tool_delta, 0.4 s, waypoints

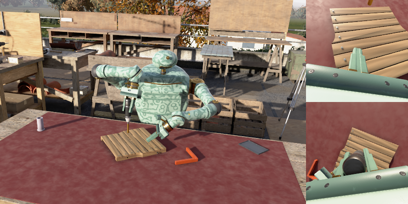R -123 574 1490, -18 92 -34, -88 0 48, 32. L -1 754 1492, -77 64 -2, -3 0 100, 0. Base. Camera 826, 1 33 94, 100 -3 0

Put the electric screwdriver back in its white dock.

R476506475499499500468 L503500497500500500500 B500500500
